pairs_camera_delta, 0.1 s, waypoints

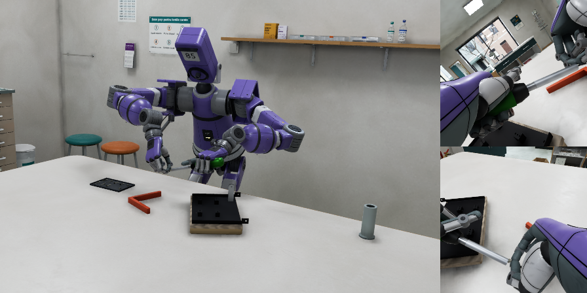R -183 94 1591, 51 83 22, -33 43 -84, 0, tips 17 41 106, 19 54 108, 7 45 63, -10 43 56. L -72 118 1519, -28 95 -13, 54 27 80, 0, tips 62 -97 79, 21 -32 74, 5 -28 62, -10 -26 59. Base. Camera 1324, 4 -97 -23

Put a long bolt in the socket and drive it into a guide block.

R: position x=+14 y=-3 z=-3 rotation rx=+0.4 ry=+0.4 rz=+0.3 thumb thumb_x=+3 thumb_y=+14 thumb_z=-9 index index_x=+3 index_y=-13 index_z=-8 middle middle_x=+0 middle_y=+0 middle_z=+0 ring ring_x=+0 ring_y=+0 ring_z=+0 | L: position x=-2 y=-1 z=+1 rotation rx=+0.0 ry=+0.1 rz=-0.2 thumb thumb_x=+2 thumb_y=+2 thumb_z=+1 index index_x=+0 index_y=-2 index_z=-5 middle middle_x=+0 middle_y=-3 middle_z=-3 ring ring_x=-1 ring_y=-4 ring_z=-5
